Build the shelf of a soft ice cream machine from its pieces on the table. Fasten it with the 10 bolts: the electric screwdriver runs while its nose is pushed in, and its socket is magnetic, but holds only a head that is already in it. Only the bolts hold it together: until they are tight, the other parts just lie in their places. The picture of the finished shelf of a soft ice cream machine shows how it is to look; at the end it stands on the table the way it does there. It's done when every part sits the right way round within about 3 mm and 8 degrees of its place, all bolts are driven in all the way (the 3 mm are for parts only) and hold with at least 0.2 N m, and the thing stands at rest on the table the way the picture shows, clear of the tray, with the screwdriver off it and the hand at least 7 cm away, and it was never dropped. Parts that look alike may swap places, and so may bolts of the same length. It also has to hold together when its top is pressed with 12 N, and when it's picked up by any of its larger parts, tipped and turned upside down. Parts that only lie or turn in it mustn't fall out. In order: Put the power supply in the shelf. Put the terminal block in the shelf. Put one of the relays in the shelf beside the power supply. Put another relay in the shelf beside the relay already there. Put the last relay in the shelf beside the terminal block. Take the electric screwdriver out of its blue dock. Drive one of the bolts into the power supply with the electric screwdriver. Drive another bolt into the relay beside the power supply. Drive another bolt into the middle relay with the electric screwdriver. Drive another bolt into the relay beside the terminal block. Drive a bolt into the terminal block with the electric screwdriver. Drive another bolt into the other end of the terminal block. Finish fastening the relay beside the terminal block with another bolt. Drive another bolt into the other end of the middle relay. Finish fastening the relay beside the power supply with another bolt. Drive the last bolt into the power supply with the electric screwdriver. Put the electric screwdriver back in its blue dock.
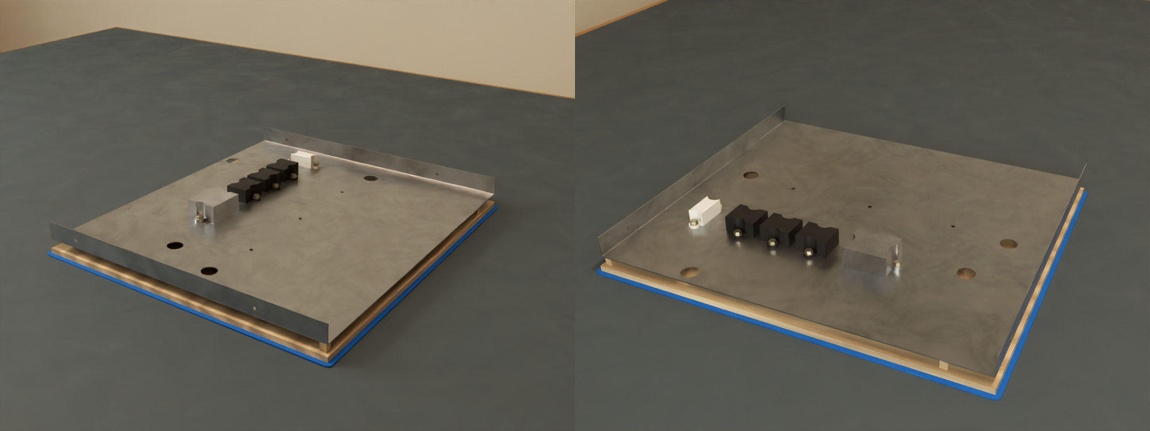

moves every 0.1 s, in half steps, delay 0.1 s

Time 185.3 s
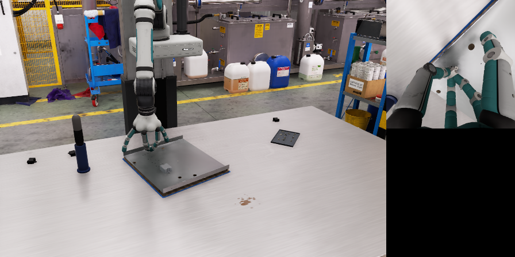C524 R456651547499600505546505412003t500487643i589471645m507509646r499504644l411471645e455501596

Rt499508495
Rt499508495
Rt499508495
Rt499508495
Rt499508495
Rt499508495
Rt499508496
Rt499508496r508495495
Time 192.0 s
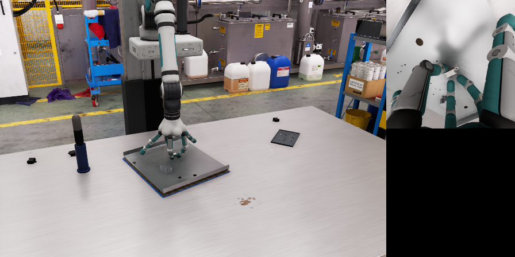C524 R481654541501600500546500411028t500478647i612464630m513518646r487518646l388463629e469506596

R500482500
R500474498t500498500m502502500r498502500
R497464492t500494500i502499498m504505500r496505500
R494460489t500491500m506508500r494508500
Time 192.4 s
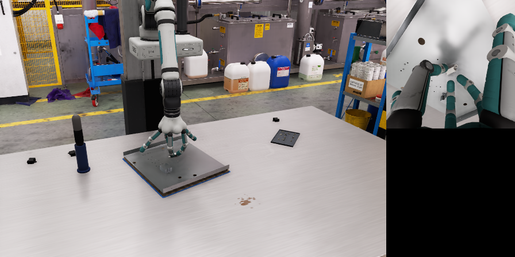C524 R481651541501600500546500411029t500477647i611464631m513518646r487518646l388463629e469503597

R492464489t500489500m507509500r493509500
R493474493i501500499
Rt500496500
R498496500
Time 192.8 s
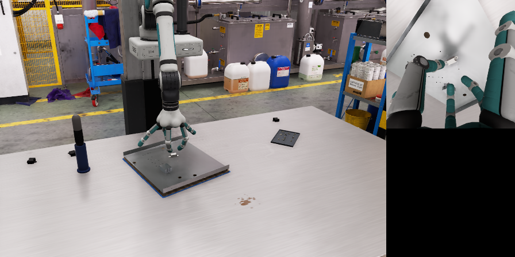C524 R479644539501600500546500411053t500465647i613463629m520527646r480528646l388463629e468499599

hold
hold
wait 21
R498500502500502500500
R501504508500506500500
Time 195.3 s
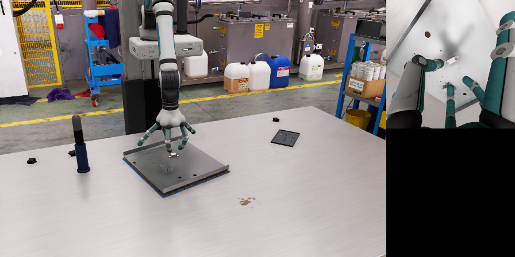C524 R479644539501600500546500411055t500465647i613463629m521528646r479529646l388463629e468499599

R502512514500512500500
R503526520500516500500
R503536520500518500500
R504536513500512500500
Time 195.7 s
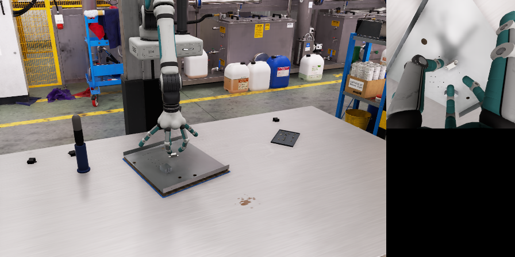C524 R480648542500600500538500407055t500465647i613463629m521528646r479529646l388463629e469500598

R501528506
R498522502
R498516500
R500508500
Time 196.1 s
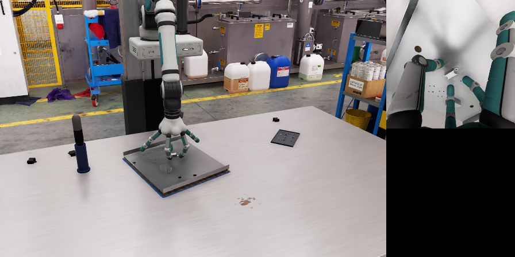C524 R481655543500600500534500406055t500465647i613463629m521528646r479529646l388463629e470506596

R500504502
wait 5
Rt500503500m498499500r501499500
R500498502t500505500m497497500r502497500
Rt500505500
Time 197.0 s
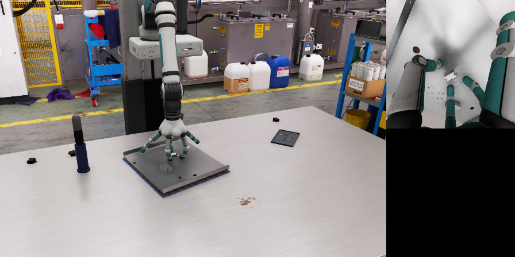C524 R481655543500600500534500406053t500466647i613463629m520528646r479528646l388463629e470506596

Rt500505500m498496500r502497500
Rt500505500m498496500r502497500
Rt500505500m497496500r502497500
Rt500505500m497497500r503497500
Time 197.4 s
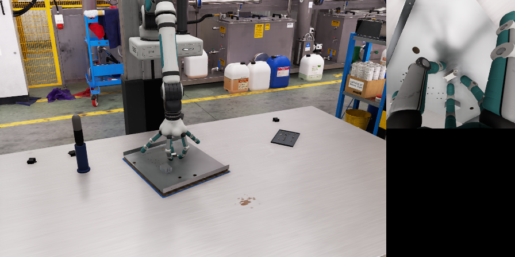C524 R481655543500600500534500406042t500473647i613463629m518524646r482525646l388463629e470506596

Rt500505500m497497500r503497500
Rt500505500m497496500r502497500
Rt500505500r502497500
Rt500505500m497496500r502496500
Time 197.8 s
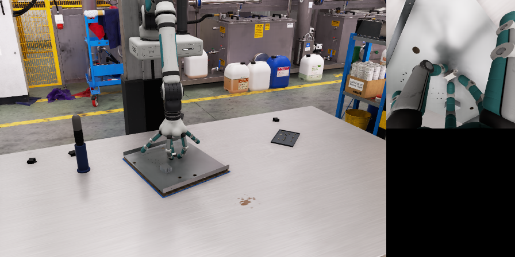C524 R481655543500600500534500406032t500479647i613463629m514520647r485521646l388463629e470506596

Rt500505500m497496500r502497500
Rt500505500m497496500r503496500
Rt500505500m497496500
Rt500505500m497496500r503496500
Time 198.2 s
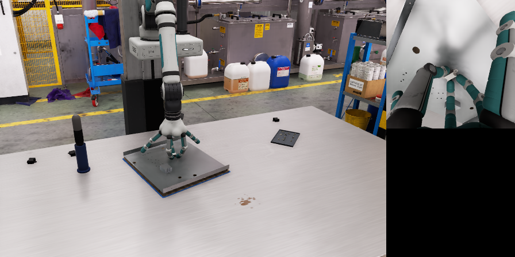C524 R481655543500600500534500406021t500485647i613463629m511515647r487517646l388463629e470506596

Rt500505500m497496500r503496500
Rt500502500m497495500r503496500
Rt500502499m499498499r501499500
Rt500508495i497501503m496494496r503495497l501501502
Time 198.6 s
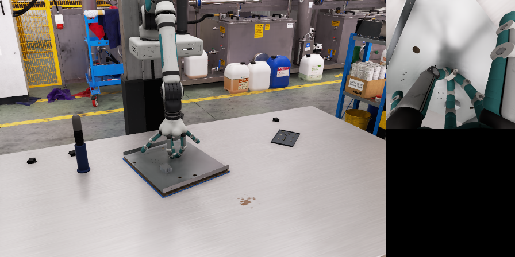C524 R481655543500600500534500406015t500488648i613463629m509513648r489515647l388463629e470506596

Rt500514491i494502505m494491493r505492494l503501503
Rt500515490i494502505m493489492r507490493l506502505
R498498500t500514492i494502505r506491494l506502505
Ri494502505l506502505
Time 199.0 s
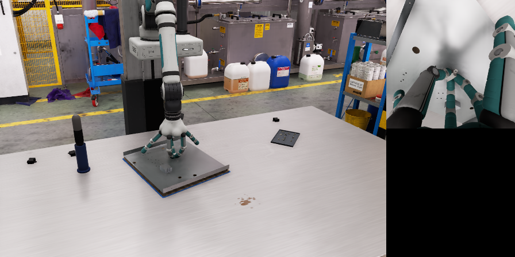C524 R481655543500600500534500406012t500490646i608465633m508513646r491514646l391465632e470506596

Ri494502505l506502505
Ri494502504r505491495l506502504
Ri494502504l506502504
Ri495502503m495488493l507502504
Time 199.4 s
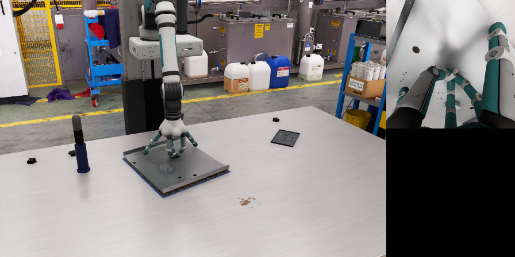C524 R481655543500600500534500406012t500490646i600468639m508513646r491514646l399467638e470506596

Ri494502504l507502504
R498500500l507502504
Ri496501502r504491494l507502504
R498498500i499500500
